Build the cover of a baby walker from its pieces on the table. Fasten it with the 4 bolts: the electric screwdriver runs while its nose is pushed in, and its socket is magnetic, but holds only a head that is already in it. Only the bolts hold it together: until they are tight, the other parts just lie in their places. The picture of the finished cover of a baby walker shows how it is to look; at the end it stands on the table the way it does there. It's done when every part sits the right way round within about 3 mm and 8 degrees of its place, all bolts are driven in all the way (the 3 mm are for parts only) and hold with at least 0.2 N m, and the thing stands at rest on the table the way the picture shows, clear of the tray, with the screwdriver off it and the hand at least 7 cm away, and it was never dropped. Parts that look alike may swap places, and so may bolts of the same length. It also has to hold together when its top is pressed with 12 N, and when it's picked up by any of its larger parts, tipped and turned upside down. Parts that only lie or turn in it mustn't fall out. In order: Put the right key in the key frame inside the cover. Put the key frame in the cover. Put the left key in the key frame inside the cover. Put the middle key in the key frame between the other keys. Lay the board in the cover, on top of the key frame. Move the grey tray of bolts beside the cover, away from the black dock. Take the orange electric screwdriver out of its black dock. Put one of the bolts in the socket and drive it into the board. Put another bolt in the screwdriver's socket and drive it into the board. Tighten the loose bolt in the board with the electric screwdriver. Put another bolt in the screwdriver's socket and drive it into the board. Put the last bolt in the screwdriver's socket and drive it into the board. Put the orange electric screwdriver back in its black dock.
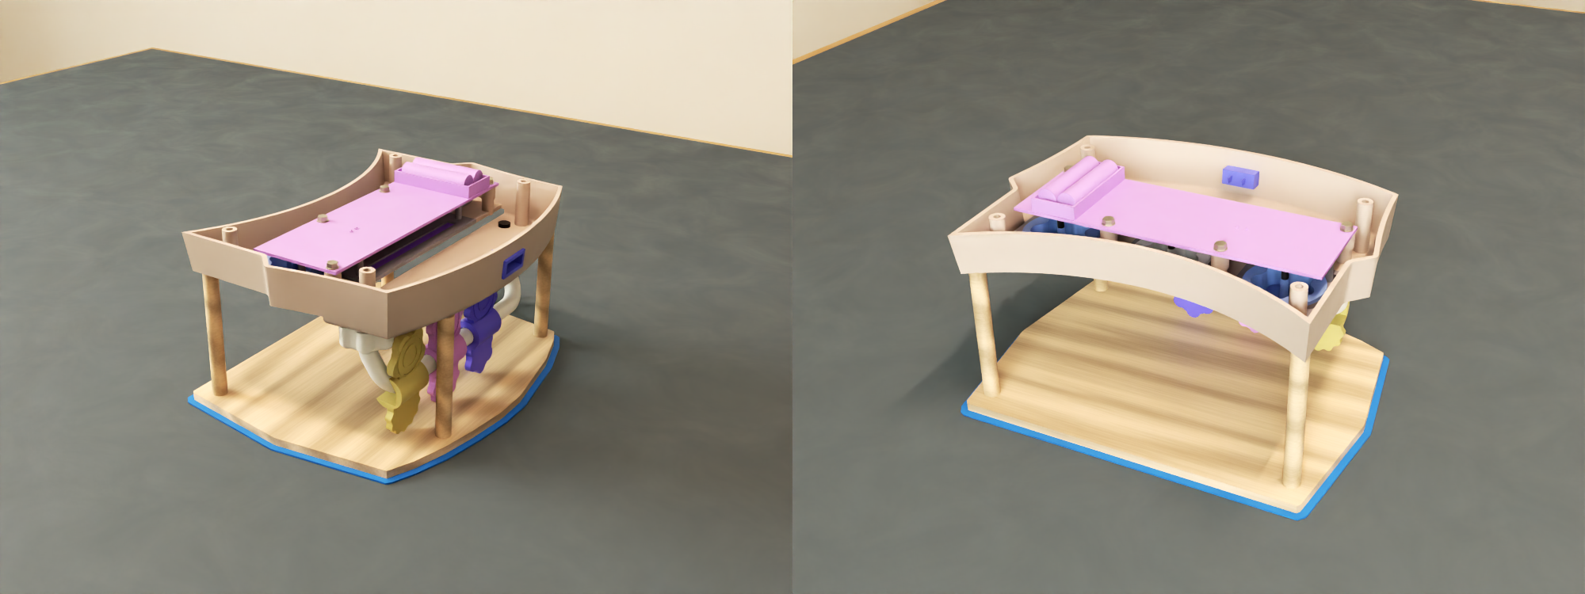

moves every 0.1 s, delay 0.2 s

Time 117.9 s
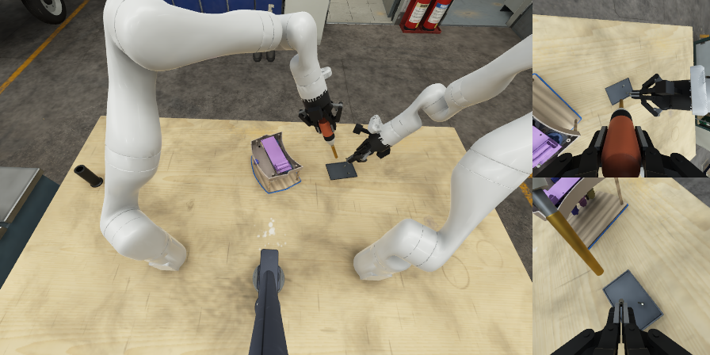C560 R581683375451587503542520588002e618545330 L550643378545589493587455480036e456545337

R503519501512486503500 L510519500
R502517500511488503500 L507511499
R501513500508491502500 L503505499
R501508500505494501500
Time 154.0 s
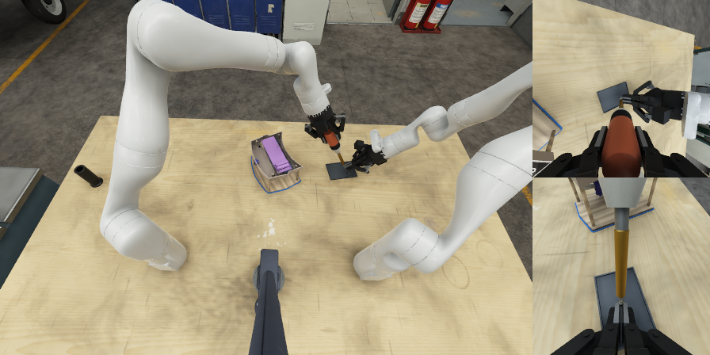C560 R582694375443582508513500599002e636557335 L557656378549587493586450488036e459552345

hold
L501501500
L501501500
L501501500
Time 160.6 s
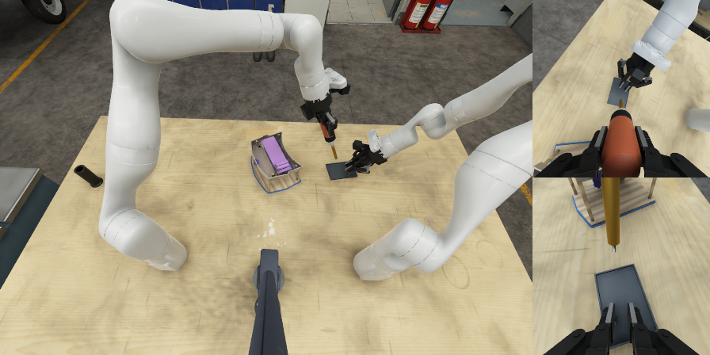C560 R583694374450586507514500599016e629553335 L549640377539592494537479409036e452548344

R507498496497502483500 L463479497500490514500
R507498496497502483500 L454490496500490514500
R507499495497502483500 L449497495500490514500
R507499496498502483500 L456504493500492513500
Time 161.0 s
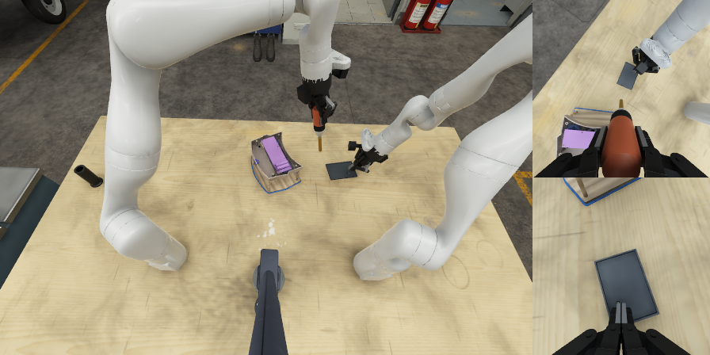C560 R587693373474596504517501598000e604544336 L535626376518598498554488417036e453544336

R505498497498501485500 L467510495501494510500
R504498497498501489500 L480514497501496507500
R502499498499501493500 L491514499
L498511500
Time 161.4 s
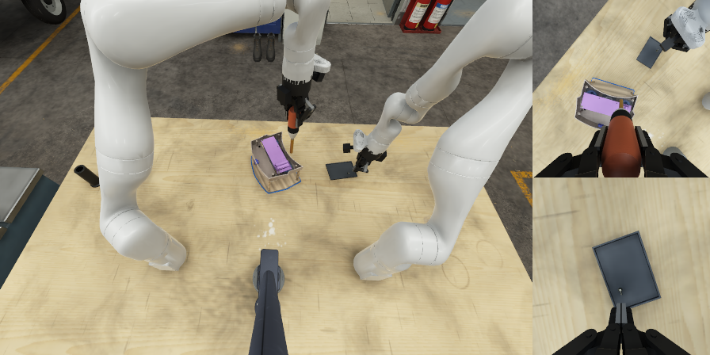C560 R589693371495600501520500598000e586542336 L518629374502600500564499423036e451541331

R500500500
L500501501
hold
R500500500
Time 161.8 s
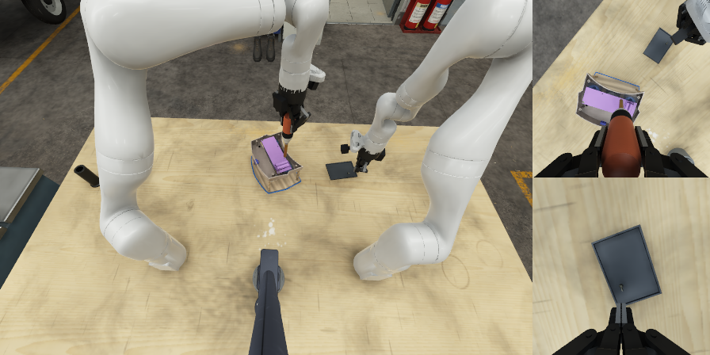C560 R590692371499600501521500598000e584542336 L517633374500600500564500424036e452541332

hold
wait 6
R499503500 L499499500
R497508500 L499500499
R496512500 L499501499
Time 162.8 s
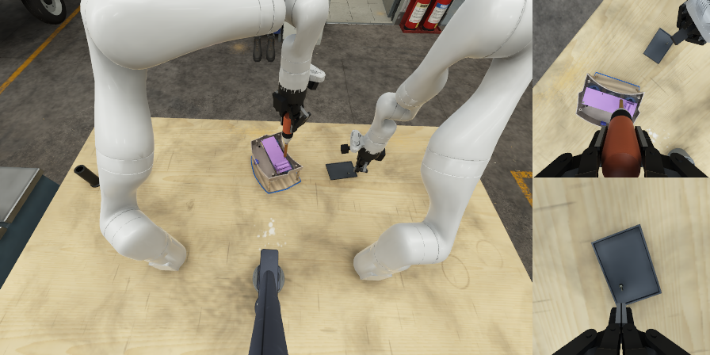C560 R590693371499600501521500598000e583542336 L517633374500600500564500423036e452541332

R497510501 L499501500
R499506501 L499501500
R500504500 L500502500
R500504500 L500502500
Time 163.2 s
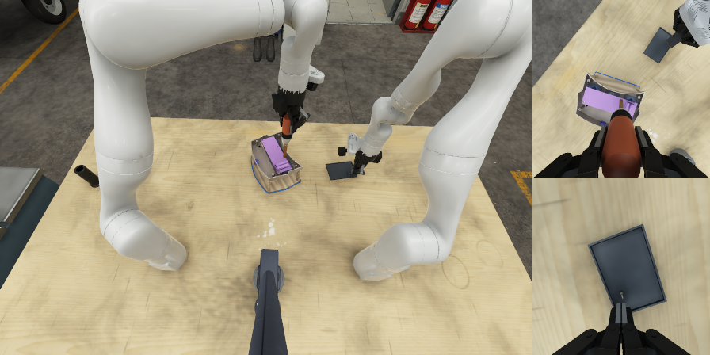C560 R589697371499600500521500598000e583544340 L516634374500600500564500424036e451541332

R499504500
R498503501
R495501501
R493500502
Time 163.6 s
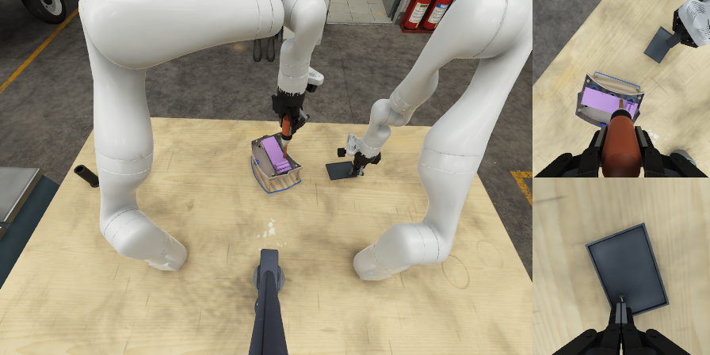C560 R588699371499600500521500598000e583545342 L516635374501600500564500424036e451541332

R493500502
R493500501
R493500501
R494500501
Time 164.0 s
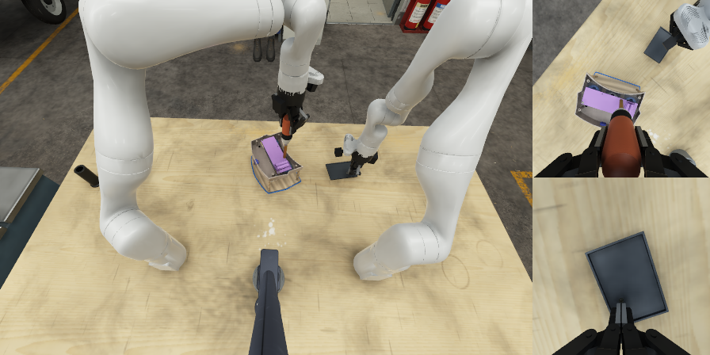C560 R585699372499600501521500598000e581545342 L516635374501600500564500424036e451541332

hold
hold
hold
hold
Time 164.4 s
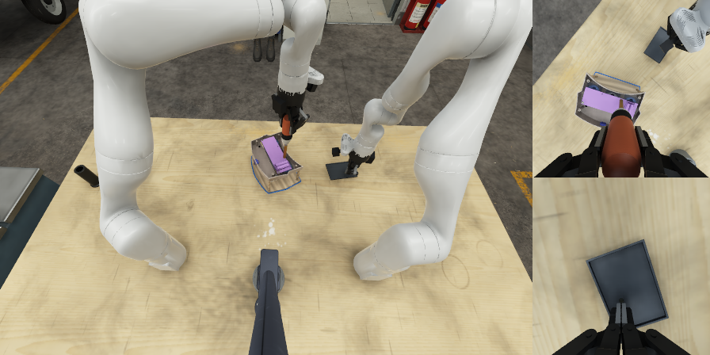C560 R584699372499600501521500598000e580546342 L516635374501600500564500424036e451541332

Re516500500
hold
hold
hold
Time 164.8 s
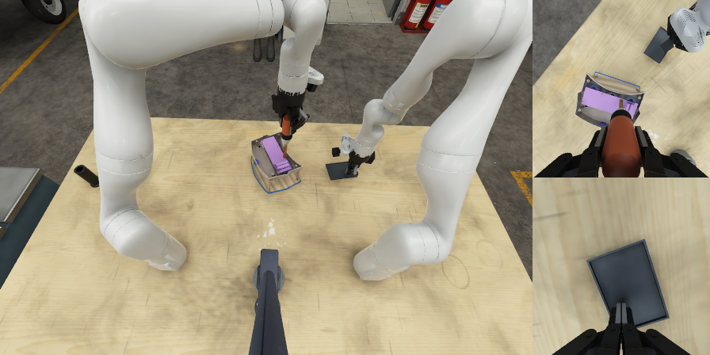C560 R584699372499600500521500598000e582545342 L516635374501600500564500424036e451541332

hold
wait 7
R500500500500500500514
R500500500500500500509 L500500500
L500501500
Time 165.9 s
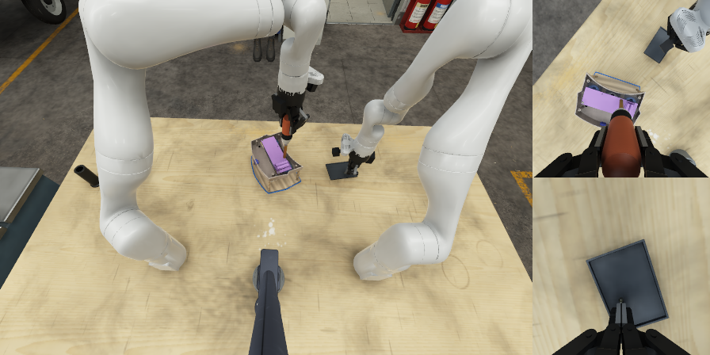C560 R584699372499600501521500598000e584545342 L516635374500600500564500424036e451541332

L500502500
L500502500
R500495500 L500503500
R499489501
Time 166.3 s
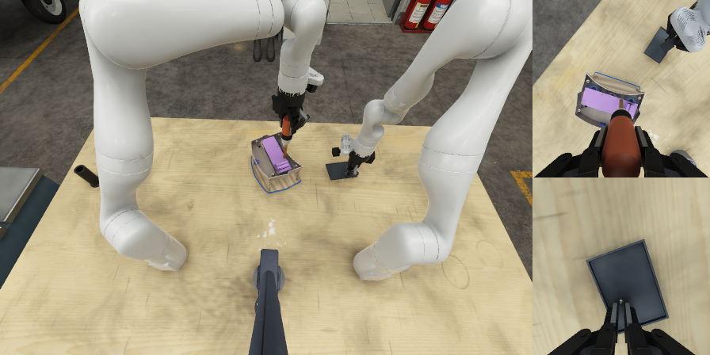C560 R584699372499600501521500598008e584545342 L516635374501600500564500424036e451541332

R499487501499497496500 L500505500
R499491500498493490500 L500505500
R498495501498491487500 L499506500
R498496502499491487500
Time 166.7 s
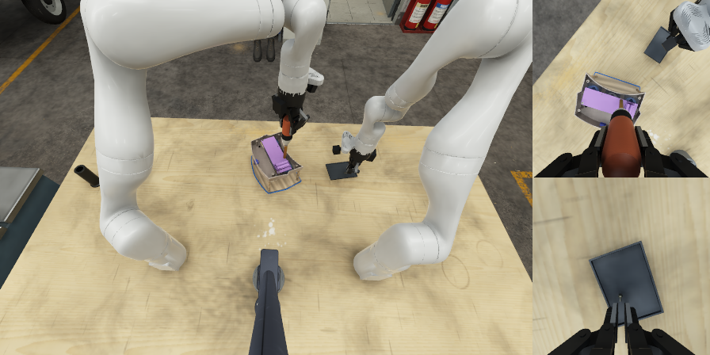C560 R584695372501600500519500598008e582543339 L517636374500600500564500424036e452541332

R499497501499494490500
R499498500499497494500
R500500500 L500505500
hold
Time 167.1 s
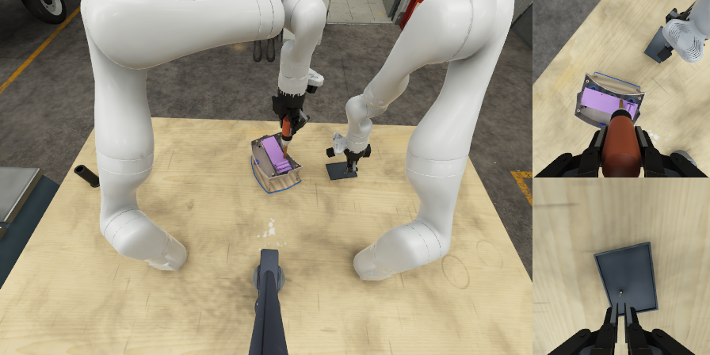C560 R583693372517599499508500600008e567544337 L517636374500600500564500423036e452541332

R500500500500499499500
hold
R500500500500500500500 L499505500
hold
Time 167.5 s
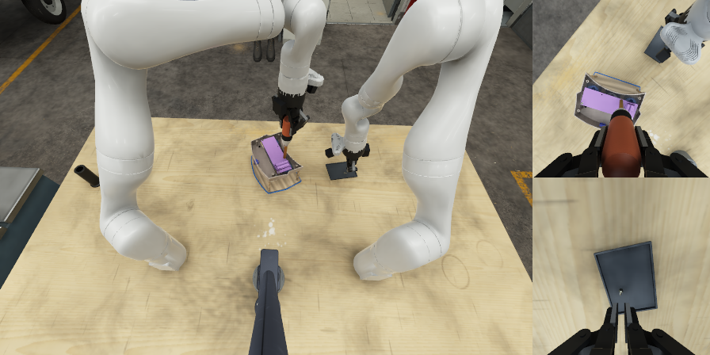C560 R583693372520598499506500600008e565545337 L517636374500600500564500424036e452541332

hold
L500505500
hold
hold
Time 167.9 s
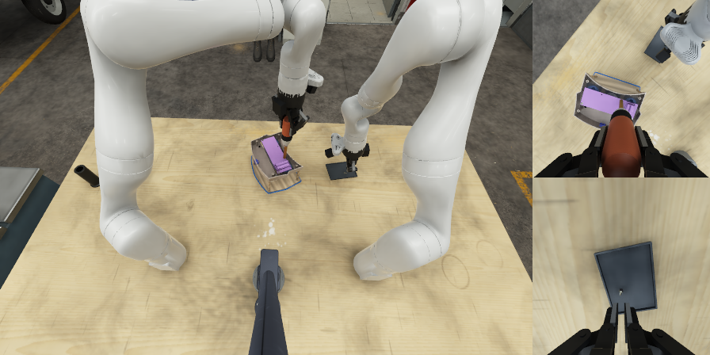C560 R583693372520598499506500600008e565545337 L517636374501600500564500424036e452541332

hold
L499505500
hold
L499505500
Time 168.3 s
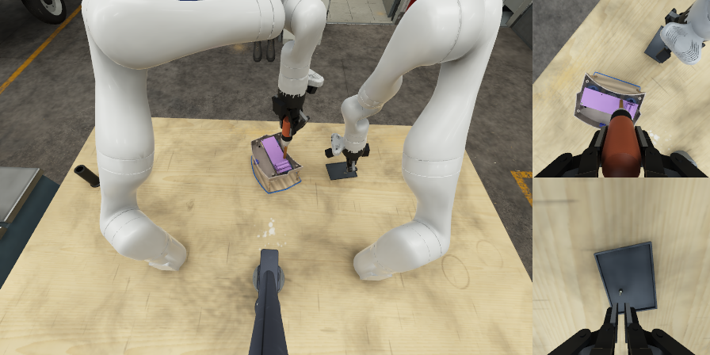C560 R583693372520598499506500600008e565545337 L517637374500600500564500424036e452541332

hold
hold
L500506500
hold
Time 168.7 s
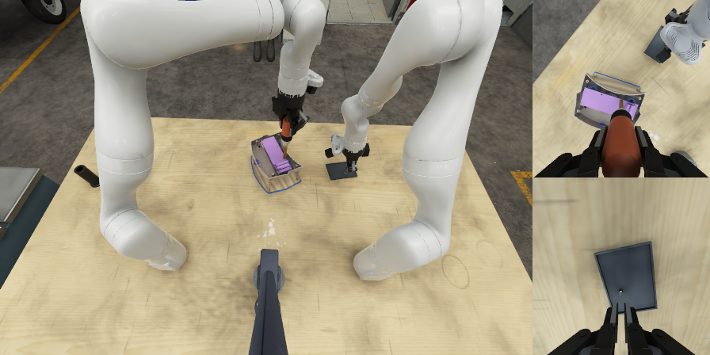C560 R583693372520598499506500600008e565545337 L516637374501600500564500424036e452541332

hold
hold
hold
hold
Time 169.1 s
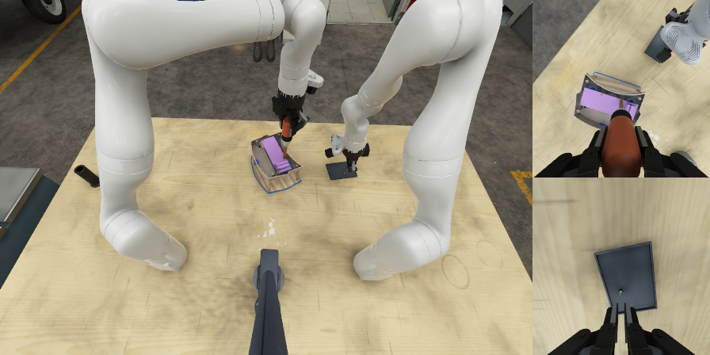C560 R583693372520598499506500600008e565545337 L517637374500600500564500424036e452541332

hold
hold
hold
hold
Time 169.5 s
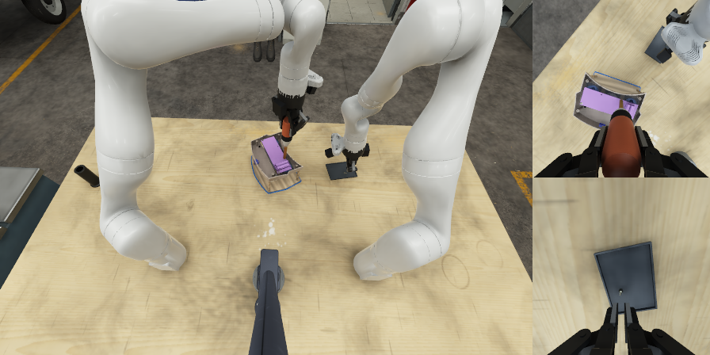C560 R583693372520598499506500600008e565545337 L517637374500600500565500424036e452541332

hold
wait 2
Re541499508 Le504500497
hold
hold
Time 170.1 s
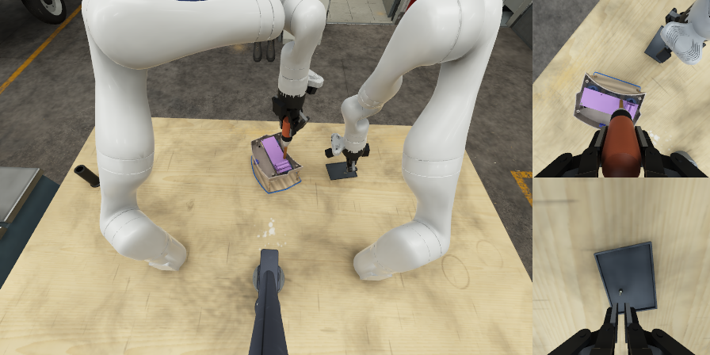C560 R583693372520598499506500600008e565545337 L517637374500600500564500424036e452541332

hold
hold
hold
hold
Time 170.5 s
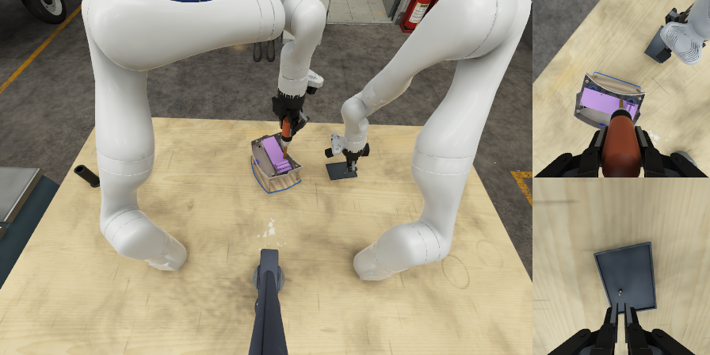C560 R583693373520598499506500600008e575544339 L517637374500600500565500424036e452541331

hold
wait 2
R500501500500501500500
R501505500500505500500 L499500500
R501509499500510500500 L499494500
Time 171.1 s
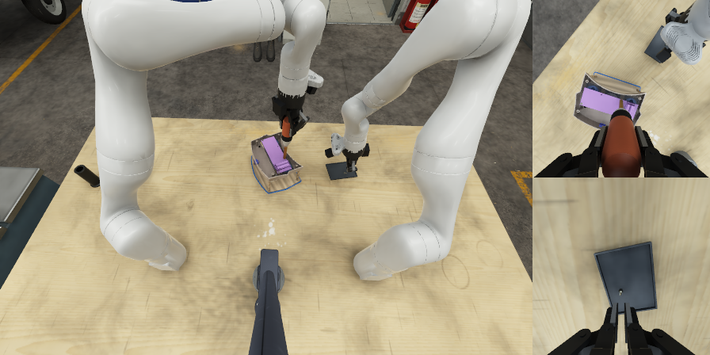C560 R583693372520598499507500600008e575544339 L517637374500600500564500424036e452541331

R501510499500512500500 L500487500
R501508500500511500500 L500481500
R501506500500507500500 L501480500
R501504500 L500488499
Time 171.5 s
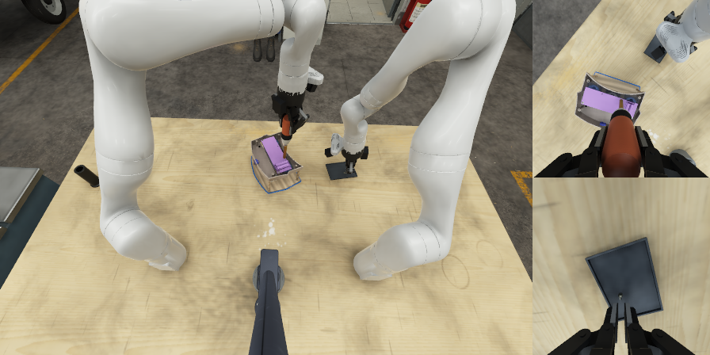C560 R583696372519598496520500598008e574546342 L516634374500600500565500424036e452541331

R500504500 L500493500
R500504500 L500496500
R500503500
R500503500
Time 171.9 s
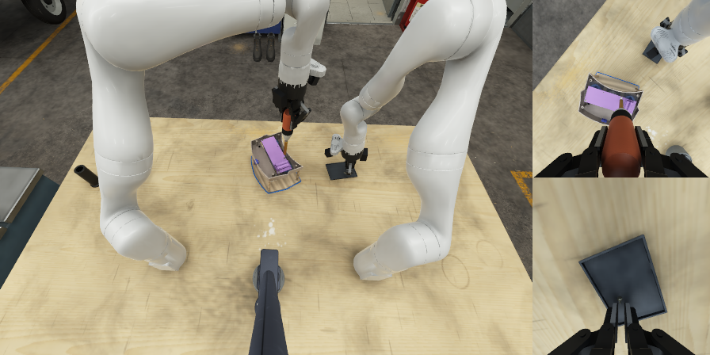C560 R584699372519598495525500597008e573548345 L516629374500600500564500424036e452540330

hold
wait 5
R500501500500500500492
hold
hold
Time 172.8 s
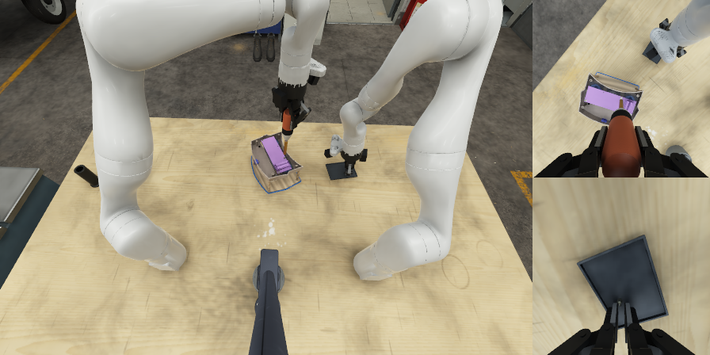C560 R584699372519598495524500597008e573549345 L516629374500600500564500424036e452540330

hold
hold
hold
hold
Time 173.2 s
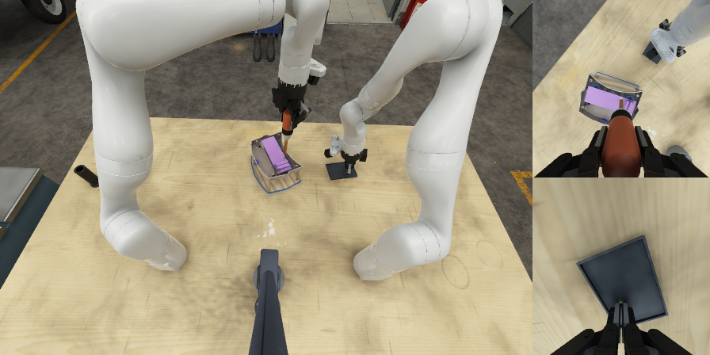C560 R584699372519598495524500597002e573549345 L516629374500600500564500424036e452540330

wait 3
R500499499e511500501 L501497500
R500493499 L505491501500498498500
R501487501500500501500 L511484501499495496500
R500488502501499505500 L516474503499491494500
R500493501501499509500 L523469504498489493500
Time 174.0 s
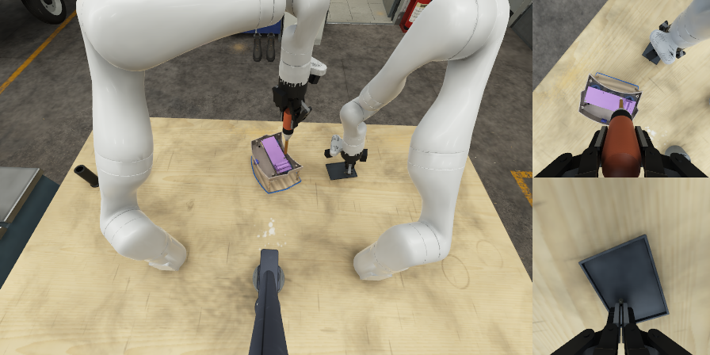C560 R584698372519598495524500597002e576548345 L517628374501600500565499424036e452540330

R498497502501499513500 L531470505497487491500
R498499501501498516500 L537479504496486490500
R499500501502498518500 L539492505496486490500
R499500501503498518500 L539506505496486490500
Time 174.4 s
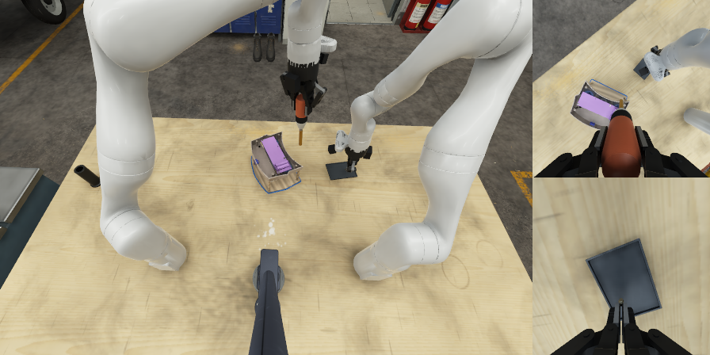C560 R583695373508600497523501597002e587545341 L527616375512599498576489436036e454542331

R499500502503498518500 L531523504496486489500
R499500502503498517500 L521534503495486489500
R500501502503498517500 L515541504494485489500
R499501502503498518500 L513543503493486490500
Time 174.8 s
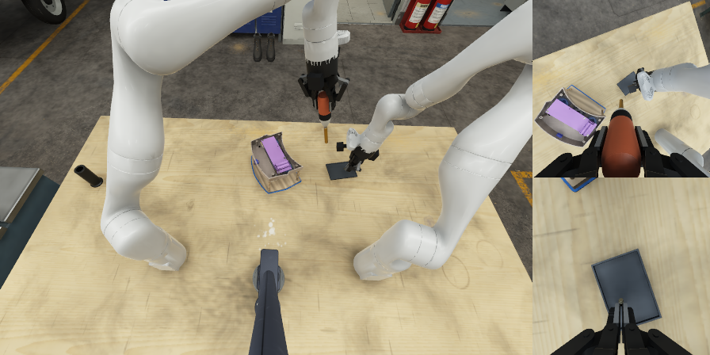C560 R583694373481598501518503598002e616548336 L544621377529596496586472457036e457545335

R499500503504498518500 L511544502493486490500
R499500503504498518500 L510541502493487490500
R499500502503499516500 L511537501495490492500
R499500502503499514500 L512533500497494496500
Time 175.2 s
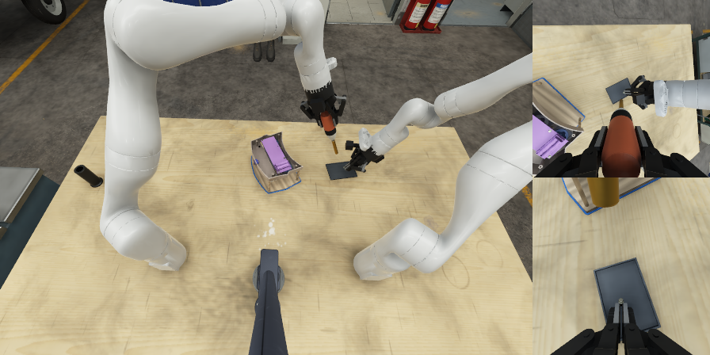C560 R582694374461592504515502599002e636555332 L550637378542591494588458476036e455545338

R500499502502499509500 L511524498498498498500
R500500501501500505500 L508515499
L504507500
L501504500
